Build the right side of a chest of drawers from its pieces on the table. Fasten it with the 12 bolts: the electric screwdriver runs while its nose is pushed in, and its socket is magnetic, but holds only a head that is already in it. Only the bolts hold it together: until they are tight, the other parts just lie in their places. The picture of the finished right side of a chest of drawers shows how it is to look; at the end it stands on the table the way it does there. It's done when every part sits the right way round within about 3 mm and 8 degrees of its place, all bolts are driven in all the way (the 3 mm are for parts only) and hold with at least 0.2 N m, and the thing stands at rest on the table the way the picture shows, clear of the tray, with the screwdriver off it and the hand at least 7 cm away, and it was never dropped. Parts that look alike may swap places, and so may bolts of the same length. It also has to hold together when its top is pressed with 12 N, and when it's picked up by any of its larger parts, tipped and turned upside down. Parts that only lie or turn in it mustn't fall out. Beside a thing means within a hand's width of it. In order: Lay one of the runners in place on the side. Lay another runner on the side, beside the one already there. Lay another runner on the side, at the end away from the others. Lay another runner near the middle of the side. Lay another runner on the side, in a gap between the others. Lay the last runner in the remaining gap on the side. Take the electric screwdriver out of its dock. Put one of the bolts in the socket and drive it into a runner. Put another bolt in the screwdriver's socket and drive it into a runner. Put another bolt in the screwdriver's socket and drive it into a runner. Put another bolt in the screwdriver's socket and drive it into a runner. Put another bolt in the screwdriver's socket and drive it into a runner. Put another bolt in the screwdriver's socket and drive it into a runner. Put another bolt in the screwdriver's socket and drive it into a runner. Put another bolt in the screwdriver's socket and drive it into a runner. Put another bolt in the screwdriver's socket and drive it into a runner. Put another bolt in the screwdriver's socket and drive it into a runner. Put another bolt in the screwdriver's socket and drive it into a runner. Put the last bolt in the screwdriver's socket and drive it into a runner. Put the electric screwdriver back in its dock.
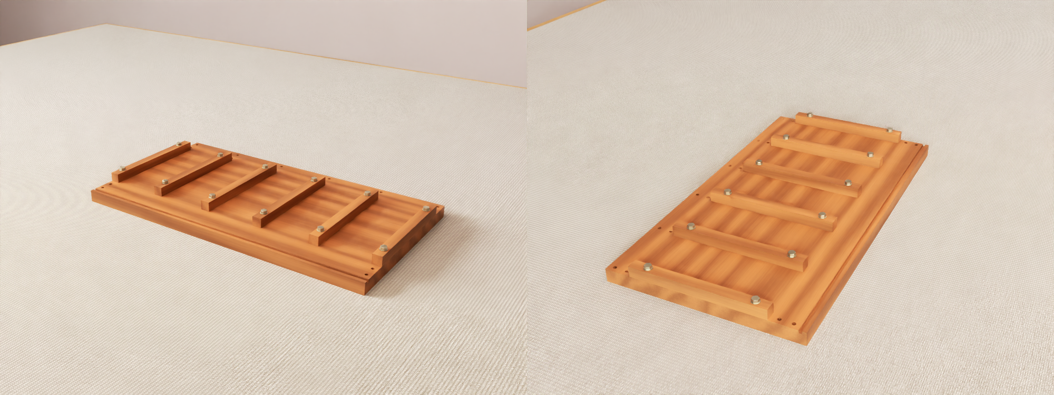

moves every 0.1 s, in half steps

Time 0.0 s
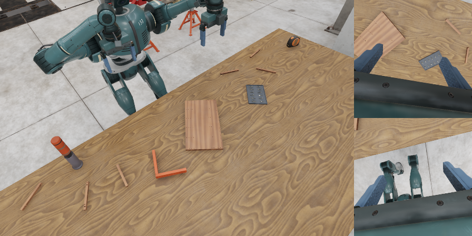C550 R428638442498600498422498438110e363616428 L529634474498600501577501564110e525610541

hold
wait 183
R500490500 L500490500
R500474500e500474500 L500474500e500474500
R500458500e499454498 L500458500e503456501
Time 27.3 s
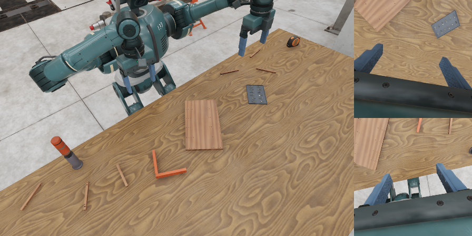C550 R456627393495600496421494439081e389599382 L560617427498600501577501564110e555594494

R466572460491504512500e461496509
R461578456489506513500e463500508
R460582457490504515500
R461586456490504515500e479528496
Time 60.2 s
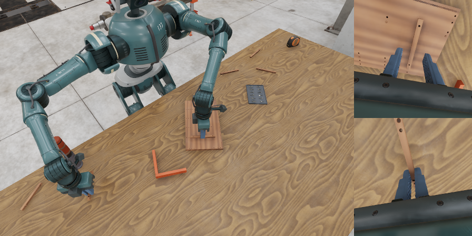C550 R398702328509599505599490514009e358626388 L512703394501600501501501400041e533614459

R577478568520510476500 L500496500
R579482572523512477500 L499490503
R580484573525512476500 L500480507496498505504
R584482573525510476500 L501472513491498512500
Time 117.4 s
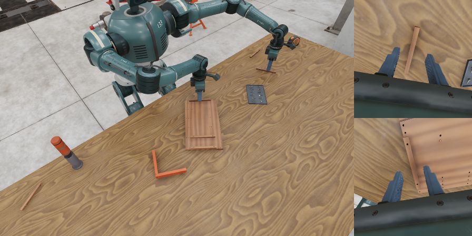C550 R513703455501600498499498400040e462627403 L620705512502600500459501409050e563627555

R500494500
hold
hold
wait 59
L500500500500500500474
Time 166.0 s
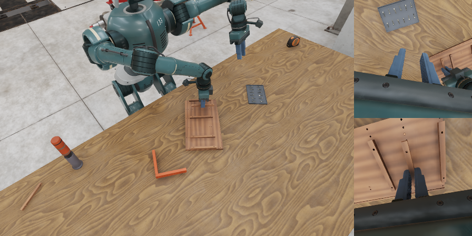C550 R516704439500600503501497600008e462608406 L563655469520595477444492417030e562613555

R487518501
R487518501
R491516501e500512496
R496514500e499518494
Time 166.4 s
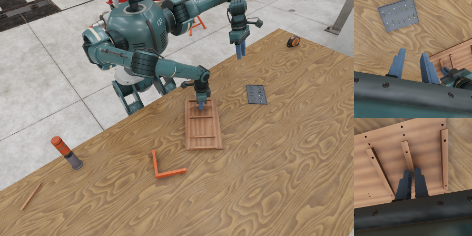C550 R514708440500600503501497600008e462610405 L563655469520595477444492417030e562613555

R497510499e498520492
R499506498
R500504500e500514496
R500506500498500501500
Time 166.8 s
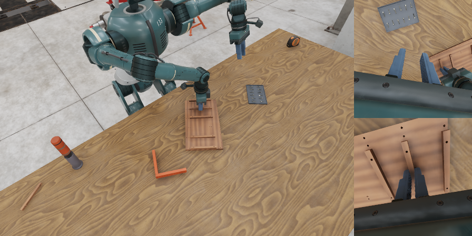C550 R514709439500600503501497600008e461613403 L563655469520595477444492417030e562613555

hold
R499506498
hold
R500506500
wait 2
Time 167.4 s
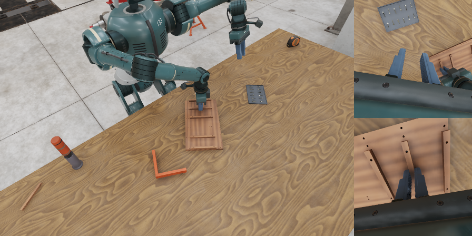C550 R514709439500600502501498600008e461613403 L563655469520595477444492417030e562613555

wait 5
R500504500
R500502500501500502514
R502500499501500502508
R500500500500500500500
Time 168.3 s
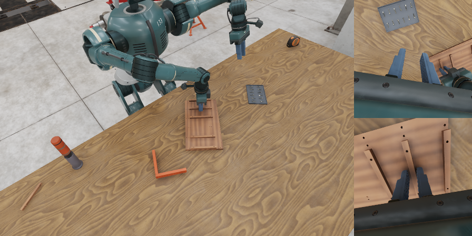C550 R514709439500600502501498600016e461614403 L563655469520595477444492417030e562613555

hold
R500498500
hold
R500496500500500500524
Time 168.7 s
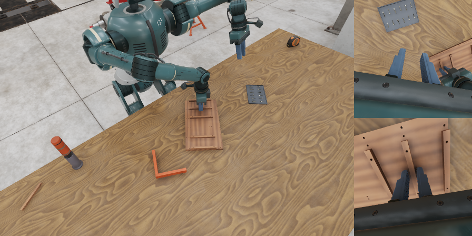C550 R514709439500600502501498600016e461613403 L563655469520595477444492417030e562613555

R498490501
R497482499
R499474498
R500470500
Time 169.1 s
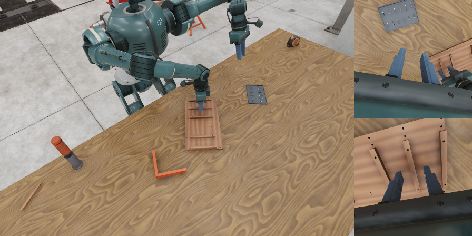C550 R513705439500600502501498600040e460611403 L563655469520595477444492417030e562613555

R500476500
R498484501
R498492501
hold
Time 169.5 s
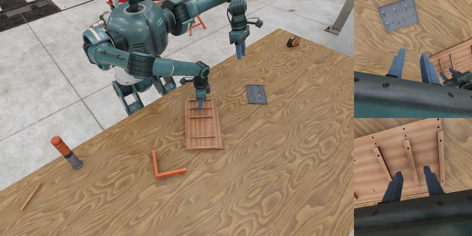C550 R513702439500600502501498600040e459609402 L563655469520595477444492417030e562613555

hold
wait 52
B499497500
B497493500
B494487500
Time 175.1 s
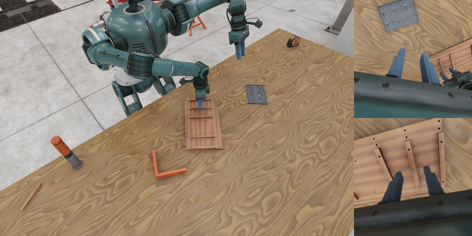C550 R512702439500600502501498600040e458609402 L562655469520595477444492417030e560613555

B492482500
B491478500
B489474501
B487470501
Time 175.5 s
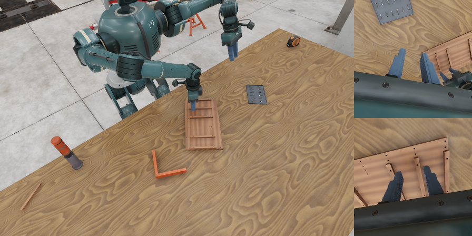C550 R502702436500600502501498600040e448609399 L553655466520595477444492417030e551613552

B486468500
B486466500
B485464501
B485463501
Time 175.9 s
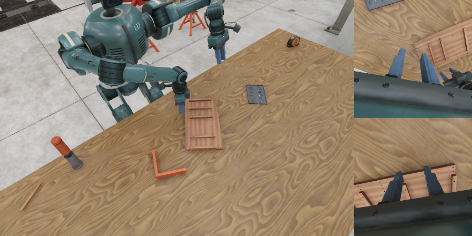C550 R487702432500600502501498600040e433609395 L537655462520595478444492417030e535613548

B485464500
B485465500
B486467500
B487469501
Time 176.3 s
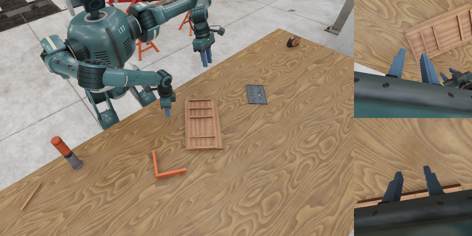C550 R471702428500600502501498600040e417609391 L521655458520595478444492417030e519613544

B488471501
B489474500
B491479500
B493484500
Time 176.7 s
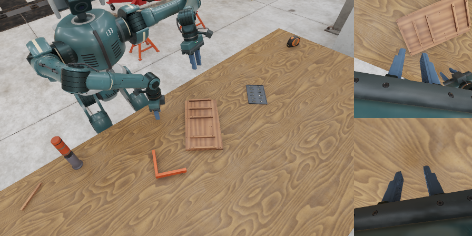C550 R459702425500600502501498600040e405609387 L509655454520595478444492417030e507613541

B495489500
hold
hold
hold
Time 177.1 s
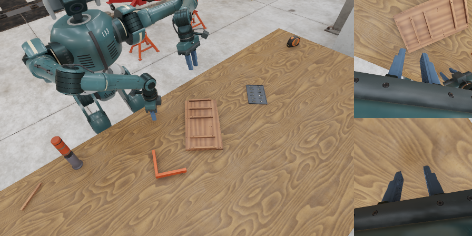C550 R456702424500600502501498600040e402609387 L506655454520595478444492417030e504613540

hold
hold
hold
hold
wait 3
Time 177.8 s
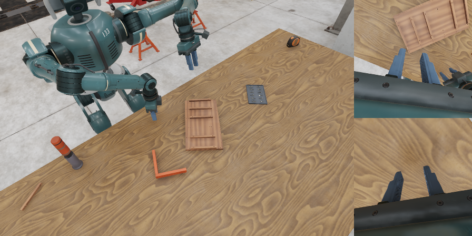C550 R456702424500600502501498600040e402609387 L506655454520595478444492417030e504613540

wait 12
R500498500
R499492498
R497484490500502500516
R493478476499508498500
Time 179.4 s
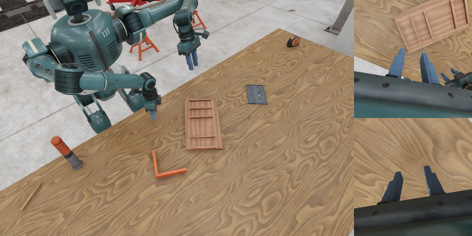C550 R455699423500600502502498600046e401608386 L506655454520595478444492417030e504613540

R486480457500514496500
R478488434499518494500
R471494414499524494500
R466496409499526494500
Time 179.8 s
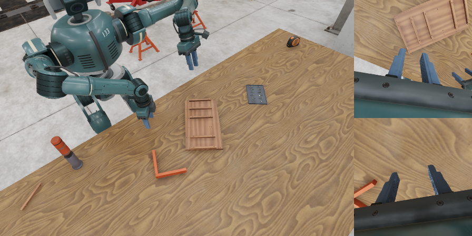C550 R450697407505600501517498598056e392604378 L506655454520595478444492417030e504613540

R463498405500526493500
R463498405499526491500
R464500402499528491500
R465500404500528493500e436494471
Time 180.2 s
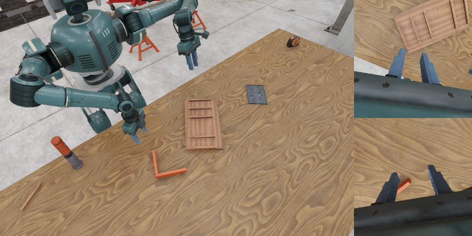C550 R443697386511599499537496593056e377603369 L506655454520595477444492417030e504613540

R468498405500526493500
R469498407500526493500e431520472
R467500408500526493500
R466500406502526492500
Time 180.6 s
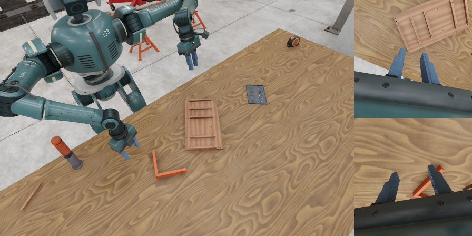C550 R436696366517599497554493584056e363605363 L506655454520595478444492417030e504613540

R466496406502526492500
R466496406502528492500
R466496406502528492500
R464496410502526492500
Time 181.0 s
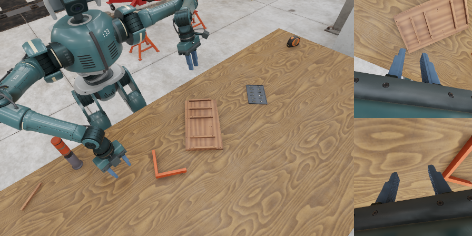C550 R429695345522597495569487571056e351609361 L506655454520595478444492417030e504613540

R456498417502526492500
R446500430504526491500e437526496
R432500450504526491500
R416500469504526491500
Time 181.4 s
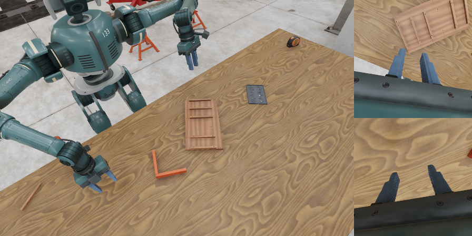C550 R416695331528596493581480556056e338613360 L506655454520595478444492417030e504613540

R408500488504526491500
R403504494505526490500e393522525
R404504495505524490500
R401498495506524491500
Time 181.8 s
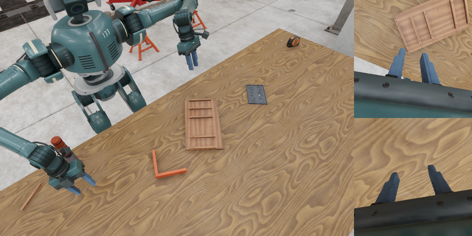C550 R394695330534594491588472538056e315617365 L506655454520595478444492417030e504614540

R400494493506526491500
R401498495508526490500
R401500495507524489500
R404500495507524489500
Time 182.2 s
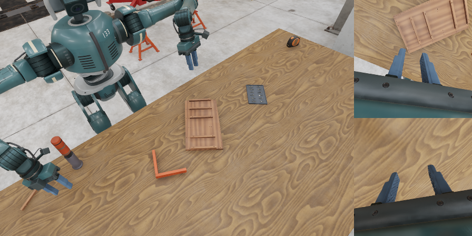C550 R373695328540591489591463520056e296622376 L506655454520595478444492417030e504614540

R403498498508526490500
R403498498508524490500
R404498495508524490500
R401498495511524491500
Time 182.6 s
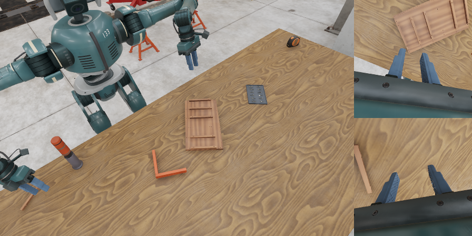C550 R351694327544589487590455500056e282628390 L506655454520595478444492417030e504614540

R405500497510524489500
R404504500510524489500
R408508499509522492500
R425514499508518493500
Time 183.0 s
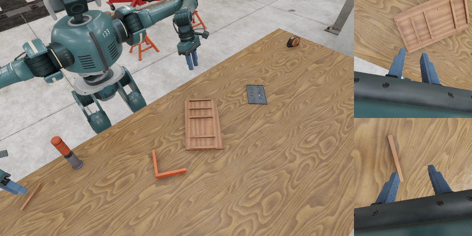C550 R331695327548586485584450481056e276631402 L506655454520595478444492417030e504614540

R443522499506514494500
R466526497504508495500
R482524497
R495518496
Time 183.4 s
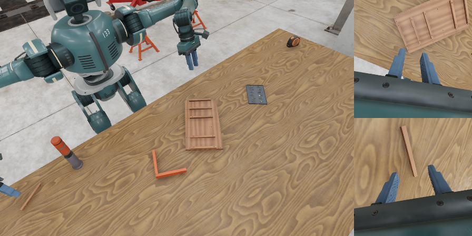C550 R324700326550585485582448476056e275632404 L506655454520595478444492417030e504614540

R502512499
hold
hold
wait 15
R500502500501500502468
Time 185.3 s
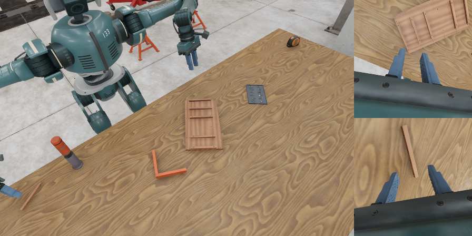C550 R325701326550585485582448476056e275632403 L506655454520595478444492417030e504614540

R504504502501500506500
R508506509503500512500
R515514517507500524500
R522520524511500533500
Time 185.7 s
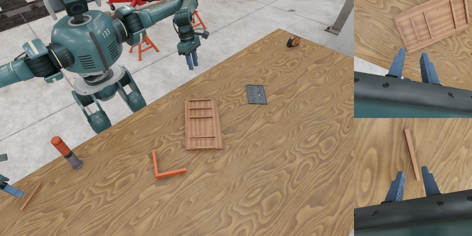C550 R326702328544589486585454475033e276630401 L506655454520595478444492417030e504614540

R526524531513500541500
R527524533514500546500
R524522528512500539500
R518518522509502530500
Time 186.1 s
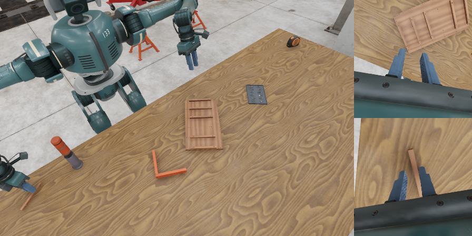C550 R332708335512599496595488472024e281627392 L506655454520595478444492417030e504614540

R510518513504500518500
R506518506503500510500
R501514502
R500508500
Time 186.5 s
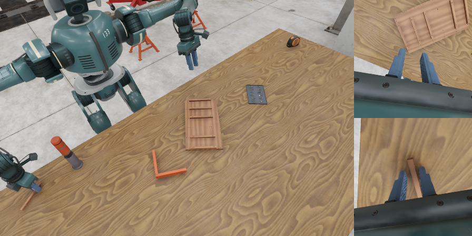C550 R333712337502600499596498471024e285626387 L506655454520595478444492417030e504614540

hold
R502502499500500500476
hold
R500500500
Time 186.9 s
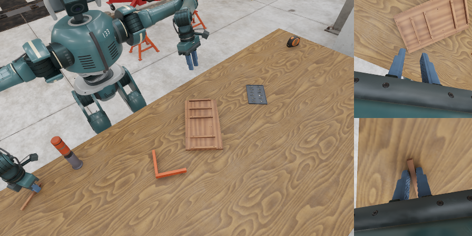C550 R333712337502600499596498471010e285626387 L506655454520595478444492417030e504614540

hold
hold
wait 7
R500496500
R499488498
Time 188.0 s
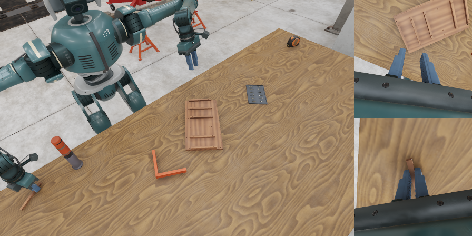C550 R333712337502600499596498471009e285626387 L506655454520595478444492417030e504614540

R503476498500498500500
R506462499499496498500
R516454500501488497500
R533456501501478495500
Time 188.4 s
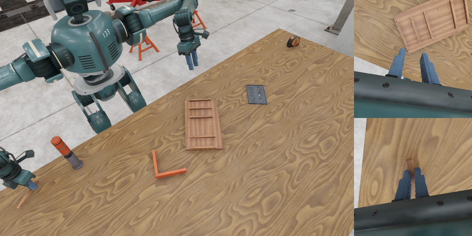C550 R335705336503600499597496475009e284626388 L506655454520595478444492417030e504614540

R552464501500464493500
R569476502501452490500
R578482502500446488500e529486466
R579486503499444487500
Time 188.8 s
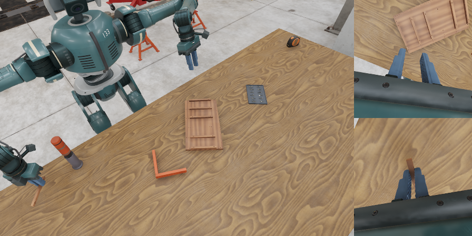C550 R349698337510599501599490508009e288625383 L506655454520595478444492417030e504613540

R578486504496442486500
R577486503496442486500e532488471
R578482502493444485500 Le500502500
R583482501493444485500e540486469
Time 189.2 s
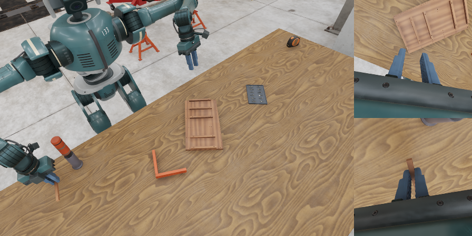C550 R366695338519598504585481549009e295623377 L506655454520595477444492417030e504612540

R583484501492444486500 Le500506500
R583484501491444485500e542484470
R578486502490444483500 Le500506500
R580482496487444482500e545484475
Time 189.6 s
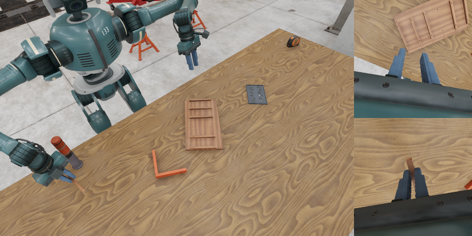C550 R384691338528596508554478581009e305621370 L506655454520595477444492417030e504612540

R575486496486444485500
R580480496483444484500
R576486505483446484500
R573484516482446483500
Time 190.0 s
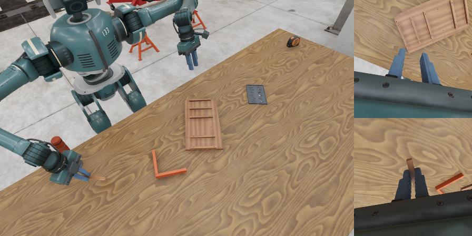C550 R401688338534593510514484598009e315619365 L506655454520595478444492417030e504612540

R566484532481446481500 L495500496501502502514
R558484549480448482500 L487500489501506506500
R548484560480448482500e508496498 L471500475500512512500
R542482566480448482500 L454500460501522521500
